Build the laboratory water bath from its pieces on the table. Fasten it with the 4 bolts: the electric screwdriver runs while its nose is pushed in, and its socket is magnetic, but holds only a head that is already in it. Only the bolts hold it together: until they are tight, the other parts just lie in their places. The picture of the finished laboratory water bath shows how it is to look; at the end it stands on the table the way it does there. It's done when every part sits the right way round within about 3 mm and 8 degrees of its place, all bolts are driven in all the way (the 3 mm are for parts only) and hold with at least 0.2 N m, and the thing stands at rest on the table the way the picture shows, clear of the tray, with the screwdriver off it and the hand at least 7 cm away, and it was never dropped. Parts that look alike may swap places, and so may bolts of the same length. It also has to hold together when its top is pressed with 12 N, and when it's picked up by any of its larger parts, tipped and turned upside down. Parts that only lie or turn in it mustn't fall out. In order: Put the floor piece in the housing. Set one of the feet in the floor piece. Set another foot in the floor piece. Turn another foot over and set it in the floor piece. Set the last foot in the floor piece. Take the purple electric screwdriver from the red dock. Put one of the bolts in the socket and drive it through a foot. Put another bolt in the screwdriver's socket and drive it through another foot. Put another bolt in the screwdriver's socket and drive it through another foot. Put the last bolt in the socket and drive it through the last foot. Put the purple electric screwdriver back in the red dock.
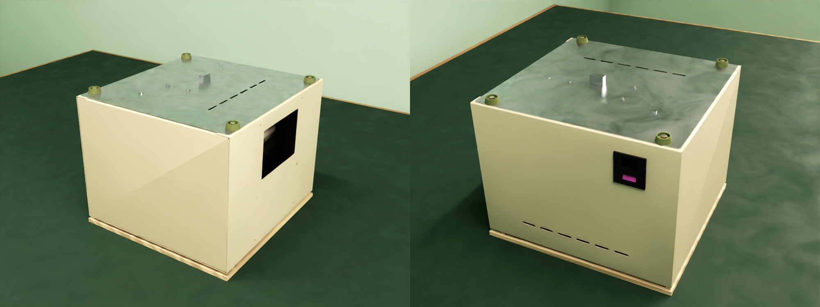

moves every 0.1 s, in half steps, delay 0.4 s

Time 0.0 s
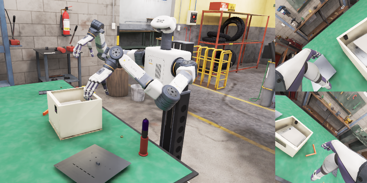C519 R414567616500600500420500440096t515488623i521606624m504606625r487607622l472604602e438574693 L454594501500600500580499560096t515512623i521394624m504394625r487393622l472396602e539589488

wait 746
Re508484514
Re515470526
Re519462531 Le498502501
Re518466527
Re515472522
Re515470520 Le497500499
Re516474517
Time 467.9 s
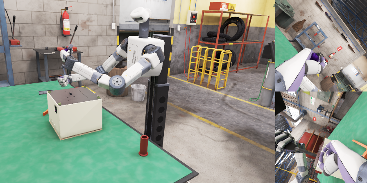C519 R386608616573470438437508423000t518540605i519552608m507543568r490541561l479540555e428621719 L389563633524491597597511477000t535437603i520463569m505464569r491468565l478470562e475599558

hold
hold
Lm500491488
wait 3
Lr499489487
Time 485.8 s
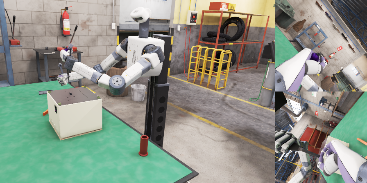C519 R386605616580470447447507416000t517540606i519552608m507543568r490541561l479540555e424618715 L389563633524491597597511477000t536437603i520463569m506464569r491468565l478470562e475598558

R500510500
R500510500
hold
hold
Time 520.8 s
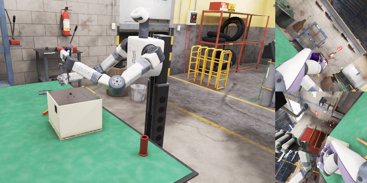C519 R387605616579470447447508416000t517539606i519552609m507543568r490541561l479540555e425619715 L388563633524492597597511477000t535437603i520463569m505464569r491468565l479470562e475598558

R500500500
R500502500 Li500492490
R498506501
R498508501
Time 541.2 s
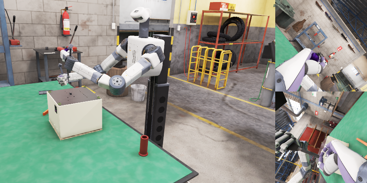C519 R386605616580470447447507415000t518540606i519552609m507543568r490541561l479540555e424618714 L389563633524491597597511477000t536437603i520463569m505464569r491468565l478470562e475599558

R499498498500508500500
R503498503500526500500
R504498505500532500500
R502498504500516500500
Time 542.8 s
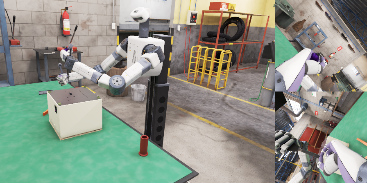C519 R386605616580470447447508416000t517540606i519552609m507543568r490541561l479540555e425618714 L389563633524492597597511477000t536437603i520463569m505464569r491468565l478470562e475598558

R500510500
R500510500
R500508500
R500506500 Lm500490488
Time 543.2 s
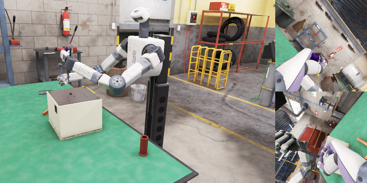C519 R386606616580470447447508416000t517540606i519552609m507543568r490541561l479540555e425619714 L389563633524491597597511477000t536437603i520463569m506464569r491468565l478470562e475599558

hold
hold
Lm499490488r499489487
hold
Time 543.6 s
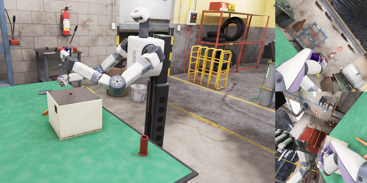C519 R386607616580470447447508416000t517540606i519552609m507543568r490541561l479540555e425619713 L389563633524491597597511477000t536437603i520463569m506464569r491468564l478470562e475599558

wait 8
Rt501502499
hold
hold
hold
hold
Lm500491488
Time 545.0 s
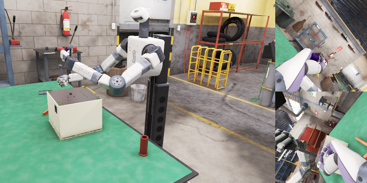C519 R386608616580470447447508416000t518540606i519552609m507543568r490541561l479540555e425619713 L389563633524491597597511477000t536437603i520463569m505464569r491468564l478470562e475599558

hold
hold
hold
Ll500489484
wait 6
Lr498489487
hold
hold
hold
Ll499490484
Lr499489487
hold
hold
hold
hold
hold
Lm501490488
hold
hold
hold
hold
Lm500490488
hold
Lr499489488
hold
Lm499490488
hold
hold
Ll500490483
hold
Rt500502499
hold
hold
hold
hold
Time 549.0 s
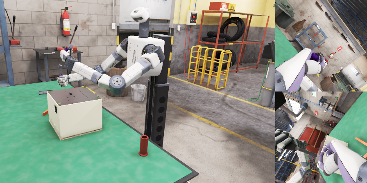C519 R386608616580470447447508416000t518540606i519552609m507543568r490541561l479540555e425619713 L389563633524491597597511477000t536437603i520463569m505464569r491468565l478470562e475599558

hold
Lm500490488r499489487
hold
hold
Ll499489484
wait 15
Lm501490489
hold
hold
hold
Ll500489484
Lm500490488
hold
hold
Lm499490488
hold
hold
Ll499490484
hold
hold
hold
R503498501
R503494501
R501490502
R499490503
R501492502 Lr499489486
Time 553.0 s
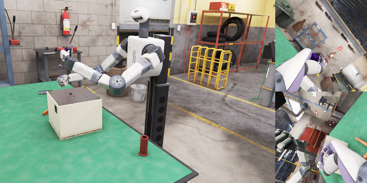C519 R386608616580470447447508416000t518540606i519552609m507543568r490541561l479540555e425619713 L389563633524491597597511477000t536437603i520463569m505464569r491468565l478470562e475599558

R503494501
R503494501e496496506
R500494500
R500494500500496500500
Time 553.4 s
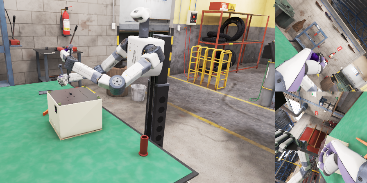C519 R386606616580470447447508416000t518540606i519552609m507543568r490541561l479540555e425619714 L389563633524491597597511477000t536437603i520463569m505464569r491468565l478470562e475599558

R499498498500482500500 Lm500491488
R499498498498480501500
R499498498498498501500
R501498502500520500500 Lr499489487
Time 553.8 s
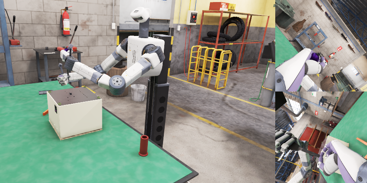C519 R387605616580470447447508416000t518540606i519552609m507543568r490541561l479540555e425618715 L389563633524491597597511477000t536437603i520463569m505464569r491468564l478470562e475599558

R502496506500530500500
R502496504500526500500 Ll500489485
R500498500500504500500
R499498498500486500500
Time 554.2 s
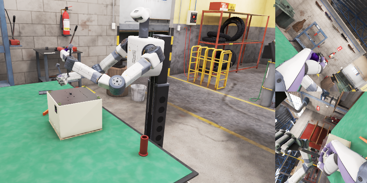C519 R386605616583470454454507412000t518540606i519552609m507543568r490541561l479540555e422616711 L388563632524491597597511477000t536437603i520463569m505464569r491468564l478470562e475598558

hold
R500498500
hold
hold
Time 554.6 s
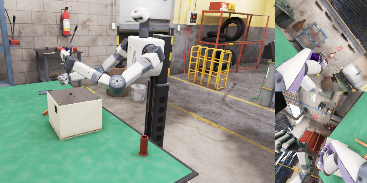C519 R386605616576470443442507419000t518540606i519552609m507543568r490541561l479540555e427620717 L389563633524492597597511476000t536437603i520463569m505464569r491468564l479470562e475598558

hold
Ll499490485
R500500500
R500502500
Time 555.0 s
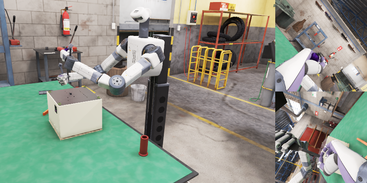C519 R386605617579470447447507416000t517540606i519552609m507543568r490541561l479540555e425619715 L389563633524492597597511476000t536437603i520463569m505464569r491468564l479470562e475598558

R500504500
R499508498i500497498
R502510499
R503512501
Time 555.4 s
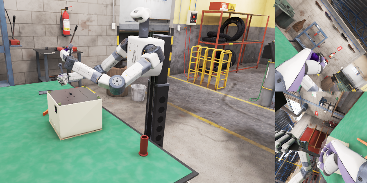C519 R386605616579470447447507416000t517540606i519552609m507543568r490541561l479540555e425619714 L389563633524492597597511476000t536437603i520463569m505464569r491468564l478470562e475598558

R503510501
R500508500
R500504500
Ll499490484
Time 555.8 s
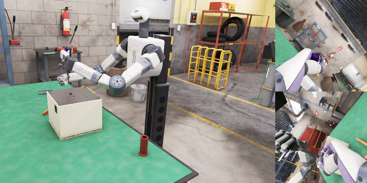C519 R386606616579470447447507416000t518540606i519552609m507543568r490541561l479540555e425619714 L389563633524491597597511477000t536437603i520463569m505464569r491468564l478470562e475599558

hold
hold
Lm501490489r499489488
Ll500489484
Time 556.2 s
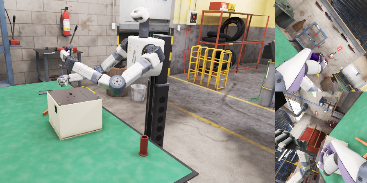C519 R386608616579470447447507416000t518540606i519552609m507543568r490541561l479540555e426619714 L389563633524491597597511477000t536437603i520463569m505464569r491468564l478470562e475599558

hold
hold
Lm500490489
hold
hold
hold
Lm499491488r499489487
hold
hold
Ll499490484
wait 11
Lm500490488
Li502492490
hold
hold
Ll500489484
Li501492490
hold
Lr498489487
hold
hold
Ll499490484
Lr499489487
hold
hold
hold
hold
hold
hold
hold
hold
Li501492490
hold
hold
hold
hold
hold
hold
hold
hold
hold
hold
Lr500489486
hold
hold
hold
Lr499489487
Ll500489484
hold
hold
hold
Rt500503498
hold
Lr498489487
hold
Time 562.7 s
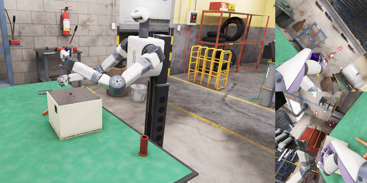C519 R386608616579470447447507416000t518540606i519552609m507543568r490541561l479540555e426619714 L389563633524491597597511477000t536437603i520463569m505464569r491468564l479470562e475599558

Rt501502499 Lm501490488l499490484
hold
R497502503501500502500 L501500497
R486506514502506510500e494494518 L504500483498494501500
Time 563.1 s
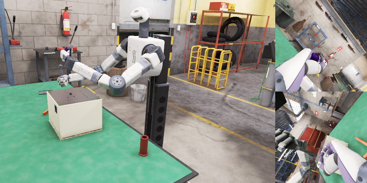C519 R386608616579470447447507416000t517540606i519552609m507543568r490541561l479540555e426619714 L389563633524491597597511477000t536437603i520463569m505464569r491468564l479470562e475599558

R473514529506514519500 L508498466498488501500r499489487e526500470
R462520539508522525500 L510498446500482500500m500490488
R456526546510524528500 L513498438500480500500
R454530547512526530500 L511502443500482500500
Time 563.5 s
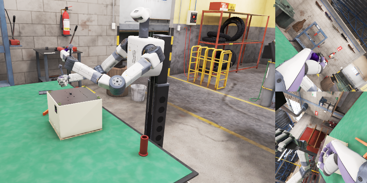C519 R386608617580471447446507416000t518540606i519552609m507543568r490541561l479540555e425619714 L389563632524491597597511477000t536437603i520463569m506464569r491468564l478470562e475599558

R453530548514526529500 L509500459498486501500
R454530551516526528500 L505500481m499491488
R454528551518524527500
R456528551519524525500
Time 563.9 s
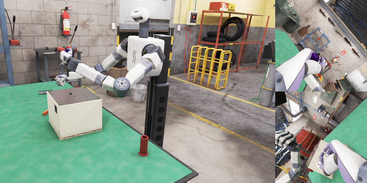C519 R377614625573491432432500427000t518540606i519552609m507543568r490541561l479540555e425617722 L390563621511491599599511490000t536437603i520463569m506464569r491468564l478470562e484600550

R456528546521526524500 L500500500
R456528546523526523500e506484547
R457526544523526523500 Le502496495
R454526545524526521500
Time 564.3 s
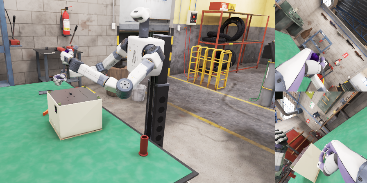C519 R368620634562510422422495437000t518540606i519552608m507543568r490541561l479540555e426616729 L391563618508491599599511493000t536437603i520463569m505464569r491468564l478470562e486600548

R453528543525526520500
R454530545528526516500
R456532546530526516500 Lr499489488
R457528544529526514500
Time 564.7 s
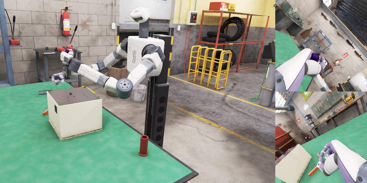C519 R357627644542533415413490453000t518540606i519552608m507543568r490541561l479540555e428613739 L391563618508491599599511493000t536437603i520463569m505464569r491468564l478470562e486600548

R457528542529526514500
R456528540531524511500
R456530540532526509500e479452522
R456530540533526506500
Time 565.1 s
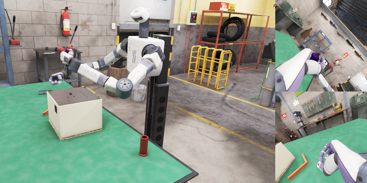C519 R348633652525551418407488465000t518540606i519552608m507543568r490541561l479540555e428609744 L391563618508491599599511493000t536437603i520463569m505464569r491468565l478470562e486600548

R457528542532526504500 Lm500490489
R455528542531526502500
R452530541533526501500
R450530540534526499500
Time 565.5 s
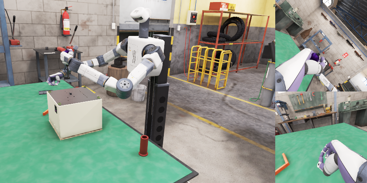C519 R339640660507569428403488479000t518540606i519552608m507543568r490541561l479540555e425602749 L391564618508491599599511493000t536437603i520463569m505464569r491468565l478470562e486600548

R450530540533526497500
R450528542533526495500
R451530544532526493500
R449530545531526491500 Lr499489487
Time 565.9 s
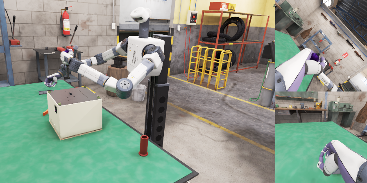C519 R328647670494585447401490495000t518540606i519552608m507543568r490541561l479540555e421597747 L391563618508491599599511493000t536437603i520463569m505464569r491468565l478470562e486600548

R450532542530526490500
R457528533526522489500
R467522525520518492500
R482512514513510495500 Ll500489484
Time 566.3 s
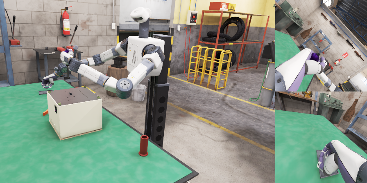C519 R318653680490594468401494511000t518540606i519552608m507543568r490541561l479540555e416598738 L391563618508491599599511493000t536437603i520463569m505464569r491468565l478470562e486600548

R493504505
hold
hold
Lm500491488
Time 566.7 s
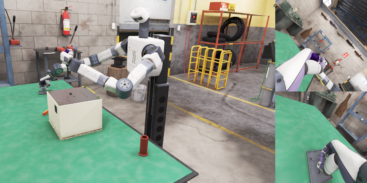C519 R311658686493598482403497523000t518540606i519552608m507543568r490541561l479540555e412597727 L391564618508491599599511493000t536437603i520463569m505464569r491468565l478470562e486600548

hold
hold
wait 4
Rt500503499 Ll499490484
hold
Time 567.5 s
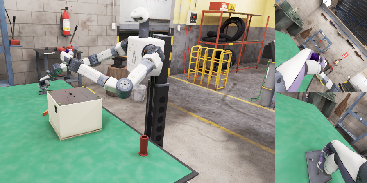C519 R311658686493598483403497523000t518540606i519552608m507543568r490541561l479540555e411597727 L391563618508491599599511493000t536437603i520463569m505464569r491468565l479470562e486600548

hold
hold
hold
hold
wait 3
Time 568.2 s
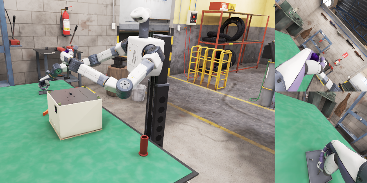C519 R311658686493598483403497523000t518540606i519552608m507543568r490541561l479540555e411597727 L391563618508491599599511493000t536437603i520463569m505464569r491468565l478470562e486600548

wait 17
R500502500
R498508501
R496516500 Lm500490489
R496518500
R496514500
R498510501
R500508500
R499508498
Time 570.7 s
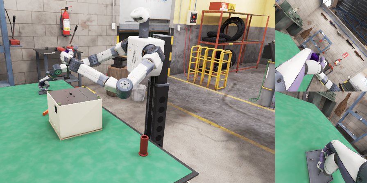C519 R310661686493598483403497523000t518540606i519552608m507543568r490541561l479540555e411598725 L391563618508491599599511493000t536437603i520463569m506464569r491468565l478470562e486600548

R499506498t500502499i500498499 Ll500489483
Rt500501500i500499500
Rt500498500i500502500
Rt500496500i499504500
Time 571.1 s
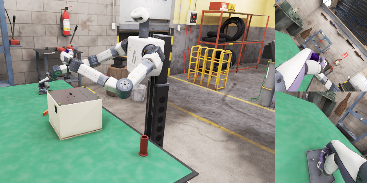C519 R310662686493598483403497523000t517540606i519552608m507543568r490541561l479540555e411598723 L391563618508491599599511493000t536437603i520463569m506464569r491468565l478470562e486600548

Rt500494501i499505500
Rt500495501
Rt500499500i499504500m500500502r500500502l500500502
Ri500502500
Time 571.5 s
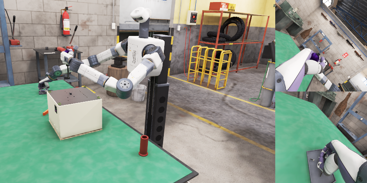C519 R310663686493598483403497523000t517539606i519554608m507543568r490541561l479540555e411598723 L391563618508491599599511493000t536437603i520463569m506464569r491468565l479470562e486600548

Rt500499500i500503500m500500502 Ll499489484
Rm500500502r500500502l500500502
Rm500500502
Rm500500502r499500502 Lm500491488
Rm500500502r500499502l500499502
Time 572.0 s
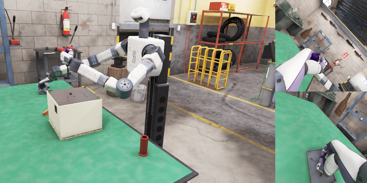C519 R310663686493598483403497523002t517534606i518560608m507543571r490541563l478540557e411598723 L391563618508491599599511493000t536437603i520463569m506464569r491468565l479470562e486600548

Rm500500502l500499501
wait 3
R500494500 Li500492490
R500486500t500502500i500497500
R500474500t500502499i500497499l501500500
R500462500t500502499i500497498m500500498r500500498l501501498 Li501492490
R502466499t500502499i500498498m500500497r500500497
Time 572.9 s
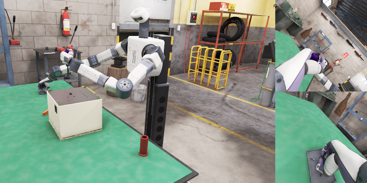C519 R310663686493598483403497523003t517533607i518561608m507543574r490540566l478539559e411598723 L391563618508491599599511493000t536437603i520463569m506464569r491468565l479470562e486600548

Rm500500497l500500497
Ri500499500m500500497r500500497l500500498
Rl500500498
Rm500500498r499501498
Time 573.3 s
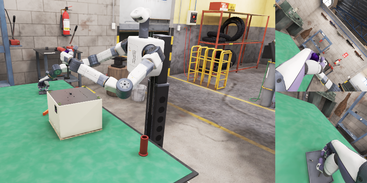C519 R310658686493598483403497523000t517535606i518558608m507543574r490540566l479539559e411597725 L391564618508491599599511493000t535436603i519463569m506464569r491468565l478470562e486600548

Rt500499501i500501501m499501503r500500502l500500502
Rr500499503
hold
Rm500500502r500500502l500500502 Li502492490
hold
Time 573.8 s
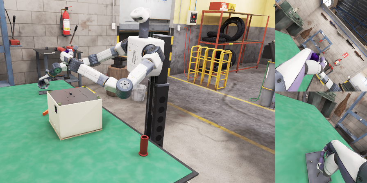C519 R310656686493598483403497523000t517537605i519556607m507543569r490540561l479540555e411597726 L391564618508491599599511493000t535436603i519463569m506464569r491468565l478470562e486600548

Rr500501501
Rm500500501r500500501l500499501
hold
hold
Li501492490m499490489
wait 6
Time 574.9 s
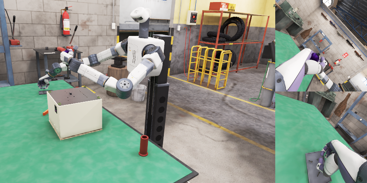C519 R310656686493598483403497523000t517536606i519558608m506544574r490540566l478539560e411597726 L391563618508491599599511493000t535437603i520463569m505464569r491468565l478470562e486600548

Lm500490488
hold
hold
hold
hold
hold
hold
hold
hold
hold
hold
hold
Lm500490488
hold
hold
hold
Ll499490485
hold
hold
hold
Lr499489486
hold
hold
hold
hold
hold
hold
hold
Lr498489487
Ll500489484
hold
Lr499489487
hold
Lm501490488
hold
hold
hold
hold
Lm500490488
hold
hold
Lm499490488
hold
Ll499490485
hold
hold
Lr499489488
hold
hold
hold
hold
Li500492490
hold
hold
hold
Li501492490
Lm500490488
Ll500490484
hold
hold
Li502492490
hold
hold
hold
hold
hold
Lm501490488
hold
hold
hold
hold
Lm500490488r499489487
hold
hold
Lm499490488
Li501492490
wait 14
Lm500490488
hold
hold
Ll499490484
hold
hold
hold
hold
hold
hold
hold
hold
hold
hold
Ll500489484
hold
hold
hold
hold
hold
hold
hold
hold
hold
hold
hold
hold
R500502500
R502510504 Ll499490484
R502518506
R502522506
R502520504
R502520504 Lm501490489
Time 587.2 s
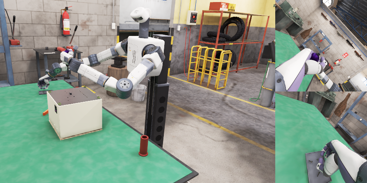C519 R310657686493598483403497523000t517536606i519558608m506544574r490540566l478539560e411597726 L391563618508491599599511493000t535436603i520463569m505464569r491468565l479470562e486600548

R501518502
R500514500
R500510500 Li500492489
R502510499e497496499 Lm500490488
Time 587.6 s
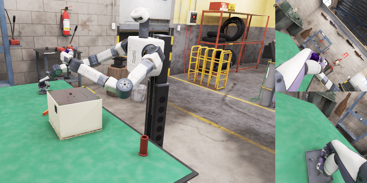C519 R310661687493598483403497523000t517536606i519558608m506544574r490540566l478539560e411598725 L391563618508491599599511493000t535436603i520463569m506464569r491468565l478470562e486600548

R502508499
R501506502
hold
Li501492490m499490488
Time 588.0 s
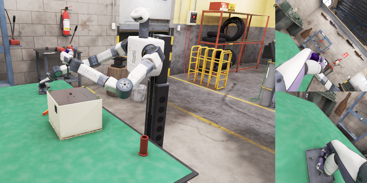C519 R310664687493598483403497523000t517536606i519558608m506544574r490540566l478539560e411598724 L391563618508491599599511493000t535436603i519463569m506464569r491468565l478470562e486600548

Rt500499501
hold
Rt500499502
Ri499501500
Li502492490
hold
Ll500489484
Ri500499500
hold
Rt499501501i500497500
Rt500503501i501495500
Rt500503500 Lm500490488
Rt500503501i501495500
Rt500503501
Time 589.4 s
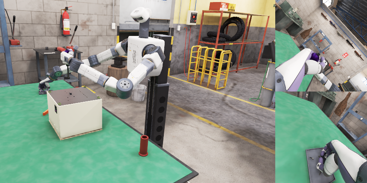C519 R310663687493598483403497523000t518537606i518558608m506544574r490540566l478539560e411598724 L391563618508491599599511493000t535437603i520463569m505464569r491468565l479470562e486600548

Rt500500501i499500500
Rt500500499i500498498m500500499r500501499l500501499 Li501492490
Rm500500497r500500498l501501498
Rr500500497l501500497 Ll499490484
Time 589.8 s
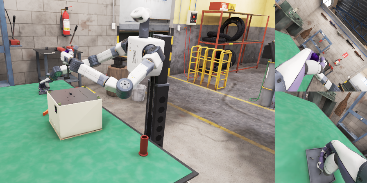C519 R310664687493598483403497523000t518540606i519553608m506544574r490540566l478539560e411598724 L391563618508491599599511493000t536437603i520463569m505464569r491468565l479470562e486600548

Rm500500497r500500497l500500497
Rm500500497
Rr499501498
Rl500501499
